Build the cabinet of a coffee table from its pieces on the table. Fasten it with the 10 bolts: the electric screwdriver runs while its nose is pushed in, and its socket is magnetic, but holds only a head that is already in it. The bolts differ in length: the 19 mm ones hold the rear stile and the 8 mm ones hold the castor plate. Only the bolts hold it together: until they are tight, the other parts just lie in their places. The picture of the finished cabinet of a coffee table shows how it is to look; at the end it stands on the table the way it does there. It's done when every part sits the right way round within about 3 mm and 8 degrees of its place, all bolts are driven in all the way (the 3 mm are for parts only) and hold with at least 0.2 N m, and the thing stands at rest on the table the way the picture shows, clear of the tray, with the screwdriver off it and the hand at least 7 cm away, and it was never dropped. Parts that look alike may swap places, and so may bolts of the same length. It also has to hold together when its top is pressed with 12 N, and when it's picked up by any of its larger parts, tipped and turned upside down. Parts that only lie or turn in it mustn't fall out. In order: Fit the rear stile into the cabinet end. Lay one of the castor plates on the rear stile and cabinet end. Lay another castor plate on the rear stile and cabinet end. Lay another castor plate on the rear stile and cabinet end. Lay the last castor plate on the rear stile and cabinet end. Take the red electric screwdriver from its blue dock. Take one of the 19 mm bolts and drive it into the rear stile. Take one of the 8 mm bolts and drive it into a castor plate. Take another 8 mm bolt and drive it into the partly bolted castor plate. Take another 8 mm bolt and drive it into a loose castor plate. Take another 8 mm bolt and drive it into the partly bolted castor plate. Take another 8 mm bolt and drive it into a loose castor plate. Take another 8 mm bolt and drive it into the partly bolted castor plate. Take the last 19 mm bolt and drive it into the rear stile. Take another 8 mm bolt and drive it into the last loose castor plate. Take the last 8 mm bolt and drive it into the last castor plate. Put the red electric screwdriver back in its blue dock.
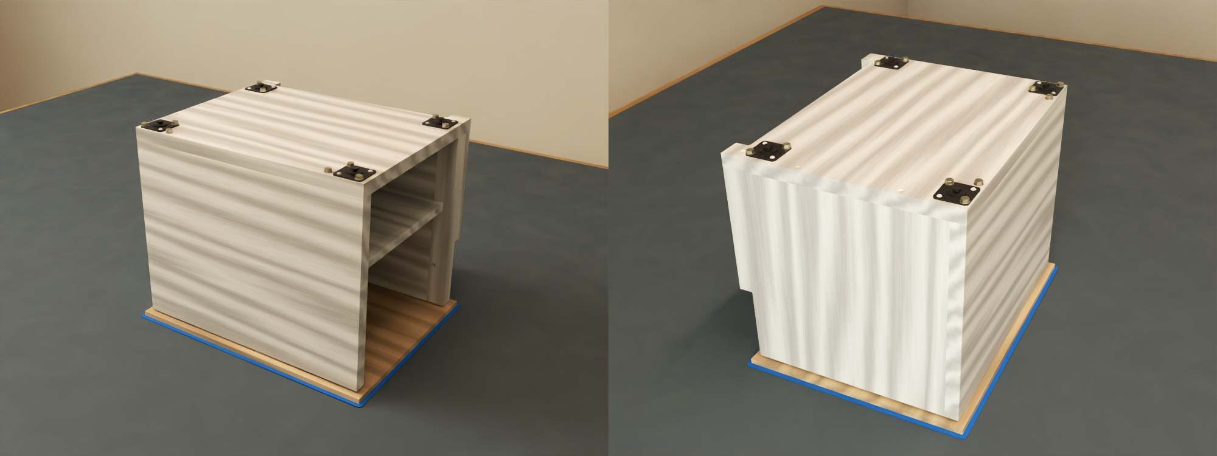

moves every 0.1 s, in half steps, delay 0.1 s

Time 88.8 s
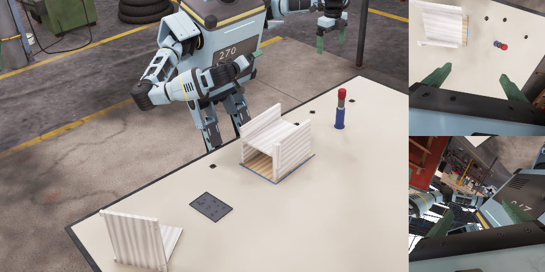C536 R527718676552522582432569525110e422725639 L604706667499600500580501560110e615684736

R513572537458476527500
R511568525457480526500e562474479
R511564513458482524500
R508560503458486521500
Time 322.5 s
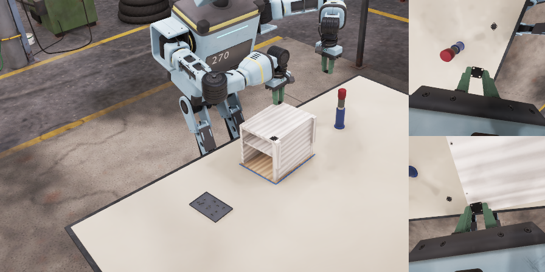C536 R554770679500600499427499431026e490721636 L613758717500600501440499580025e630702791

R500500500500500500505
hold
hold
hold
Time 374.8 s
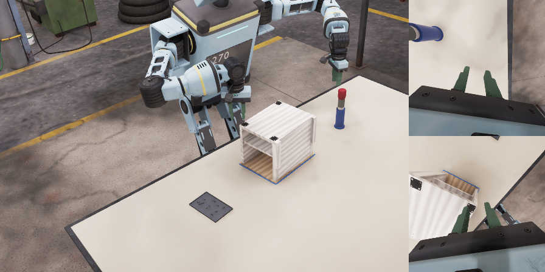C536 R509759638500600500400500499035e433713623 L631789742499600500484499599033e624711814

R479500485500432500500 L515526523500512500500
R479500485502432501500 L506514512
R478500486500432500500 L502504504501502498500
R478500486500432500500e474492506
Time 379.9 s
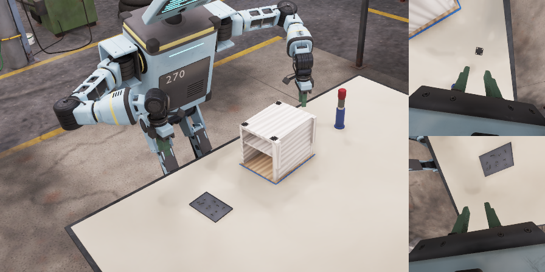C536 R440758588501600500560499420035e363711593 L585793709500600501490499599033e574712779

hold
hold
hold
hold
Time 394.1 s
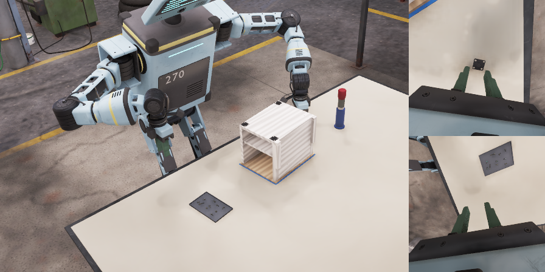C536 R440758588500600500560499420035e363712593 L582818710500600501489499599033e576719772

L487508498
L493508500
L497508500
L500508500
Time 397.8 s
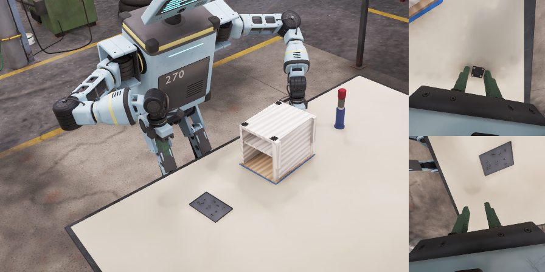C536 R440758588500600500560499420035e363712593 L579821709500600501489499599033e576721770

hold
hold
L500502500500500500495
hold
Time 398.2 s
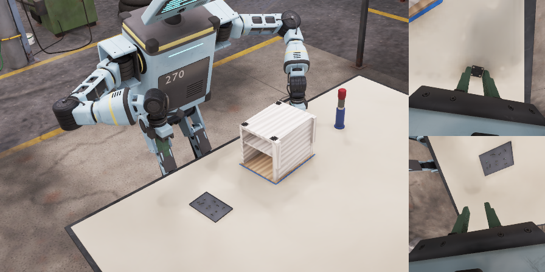C536 R440758588500600500560499420035e363712593 L579821709500600501489499599025e576721771

hold
hold
L500502500500500500495
hold
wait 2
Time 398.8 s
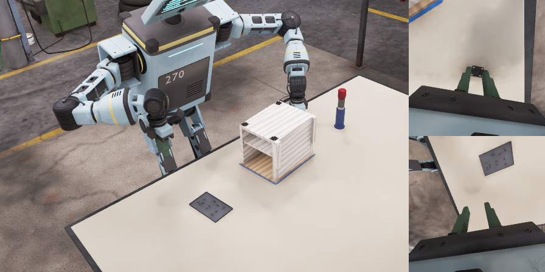C536 R440758588500600500560499420035e363712593 L579821709500600500489500599025e576721771

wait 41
L500494500
L500484500
L500470500
L500458500
L502450497500498500500
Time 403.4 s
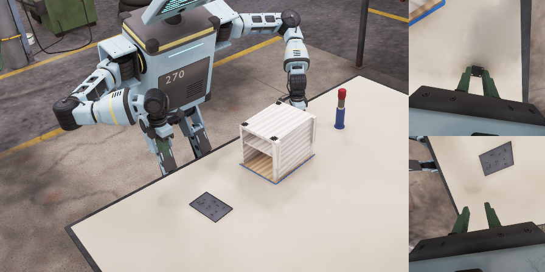C536 R440758588500600500560499420035e363712593 L579816709500600500489500599025e576718773

L502444494500496500500
L503430490502496501500
L505416484502494501500
L504414471500490500500e504478495
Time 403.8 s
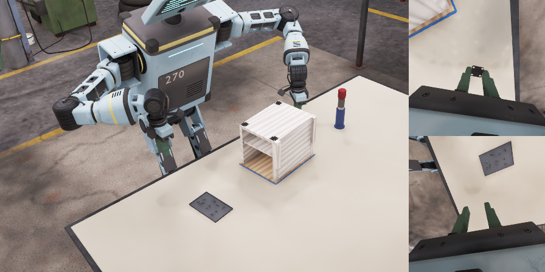C536 R440758588500600500560499420035e363712593 L580801707500600501486499599025e575714777

L503420455500486500500
L505428439500480500500
L508440427502476501500
L511444424502476501500
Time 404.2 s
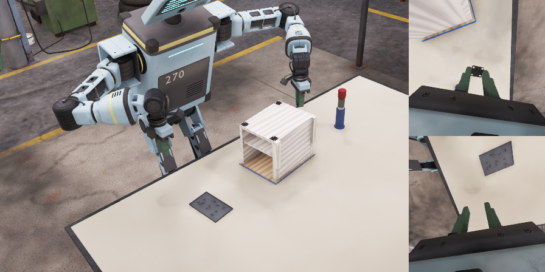C536 R440758588500600500560499420035e363712593 L581784696500600501473499596025e578711768

L508444424500476500500
L507442426498476499500
L506440427498476499500
L507440426500474500500e507478429
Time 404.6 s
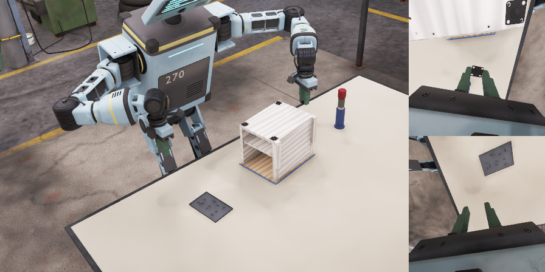C536 R440758588500600500560499420035e363712593 L583773682499600501458499591025e581710757

L506444423500474500500
L506458420500474500500
L506474420498474499500
L504498436500480497500
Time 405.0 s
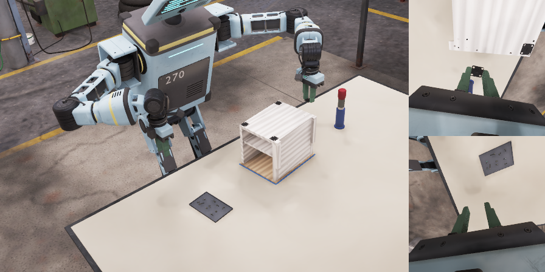C536 R440758588500600500560499420035e363712593 L585761662499600501438499579025e582706736

L502516460501488498500
L501526481500494500500
L501524496
L500516500
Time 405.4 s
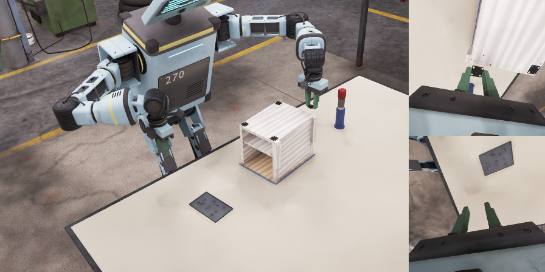C536 R440758588500600500560499420035e363712593 L585764654500600501432499573025e581708730

hold
hold
hold
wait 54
L495504496
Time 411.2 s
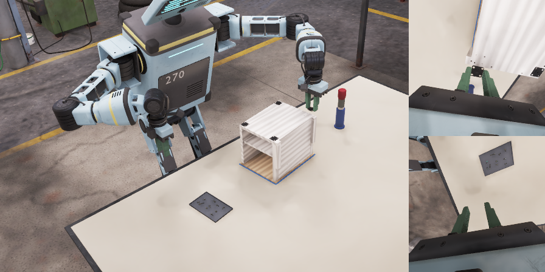C536 R440758588500600500560499420035e363712593 L585765654500600501432499573025e581708731

L490508490
L485510484
L483510483
L487510488
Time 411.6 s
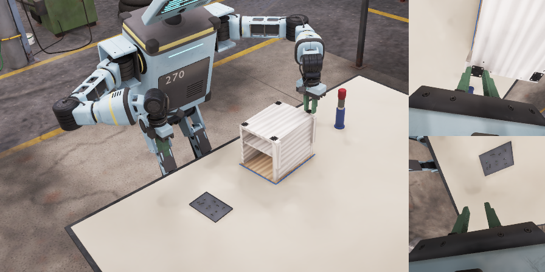C536 R440758588500600500560499420035e363712593 L582767652500600501432499573025e580709729

L495508494
L497506498
L498506499
L500506500
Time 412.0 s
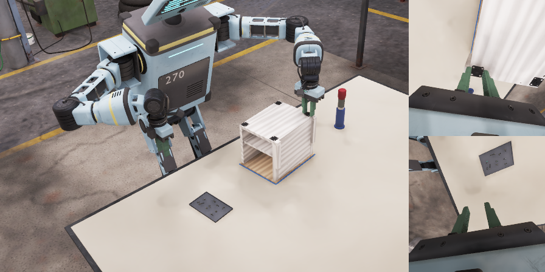C536 R440758588500600500560499420035e363712593 L581769651500600501432499573025e580710727

L500506500
L500506500
L500504500500500500515
hold
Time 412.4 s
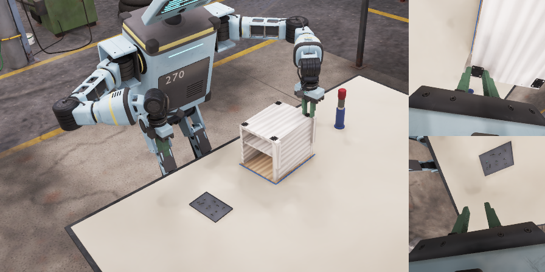C536 R440758588500600500560499420035e363712593 L581770651500600501432499573034e580710727

hold
L499500502500500500495
hold
L502500501
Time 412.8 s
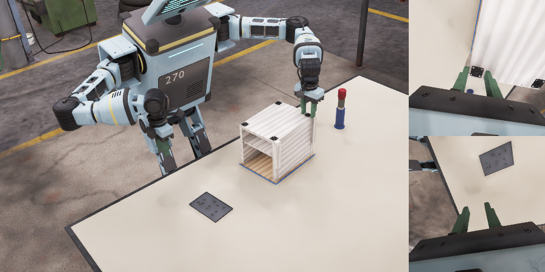C536 R440758588500600500560499420035e363712593 L581770651500600501432499573035e580710727

hold
hold
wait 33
L498500499500500500503
L500500497
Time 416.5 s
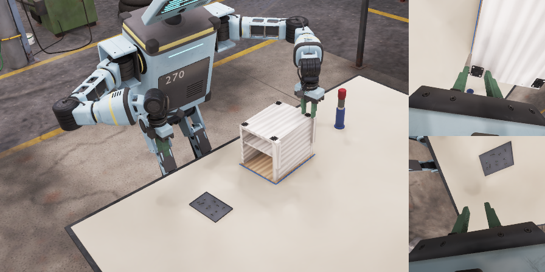C536 R440758588500600500560499420035e363712593 L581770651500600501432499573038e580710727

L501500498500500500489
hold
L500500500
hold
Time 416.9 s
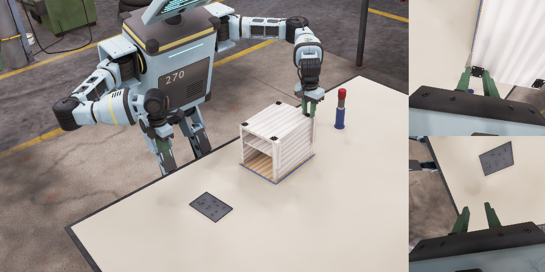C536 R440758588500600500560499420035e363712593 L581770650500600501432499573027e580710727

L500500500500500500496
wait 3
L500500500
hold
L497500500
hold
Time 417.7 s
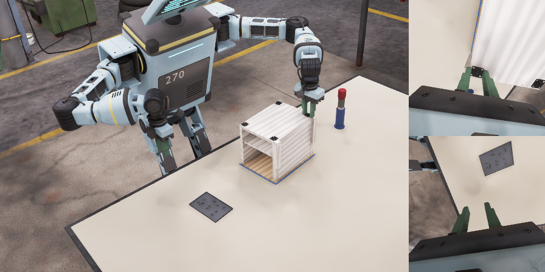C536 R440758588500600500560499420035e363712593 L581770651500600501432499573025e580710727

L498502499
hold
L498502499500500500504
hold
L500502500500500500506
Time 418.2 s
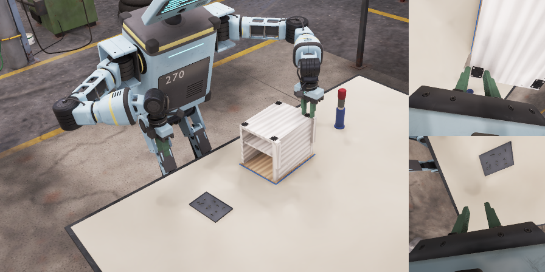C536 R440758588500600500560499420035e363712593 L581770650500600501432499573029e580710726

hold
hold
hold
hold
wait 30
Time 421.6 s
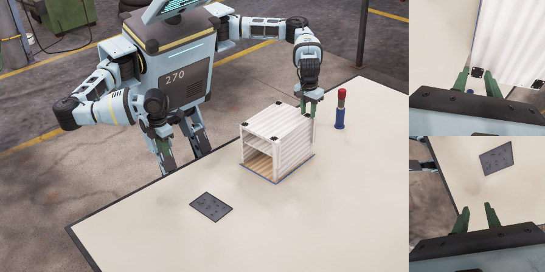C536 R440758588500600500560499420035e363712593 L581770650500600501432500573036e580710727

hold
hold
hold
hold
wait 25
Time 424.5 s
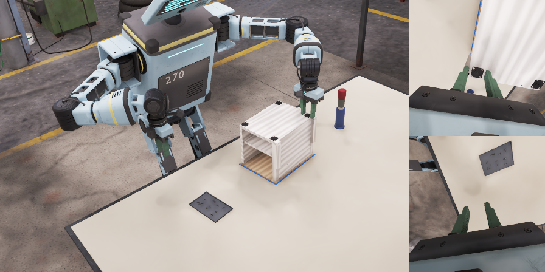C536 R440758588500600500560499420035e363712593 L581770650500600501432500573036e580710727

hold
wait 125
R503502500500500500503 L500498500
R507510497 L500488500
R513520492500500500492 L500476500500500500503
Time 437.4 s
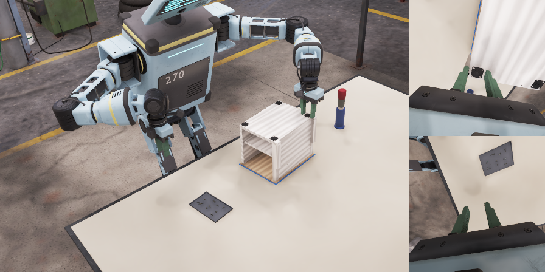C536 R440758588501600500560499420036e363712593 L581770651500600501432499573036e580710727

R523536482 L500460500e499476502
R532552476500500500487 L505454504500494500500
R543564472 L516464519500480500500
R547574470500500500494 L531484540502464501503
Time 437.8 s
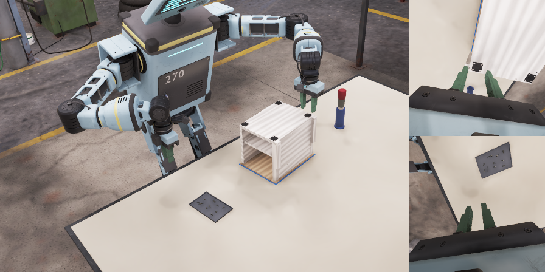C536 R446768584500600500560500420021e371716591 L581761651500600501429500571039e580705729

R549574466 L549494555500446500500
R549574466498500499495 L558504567500436500505
R548576468 L560508571500432500500
R547572470 L560506571500432500506
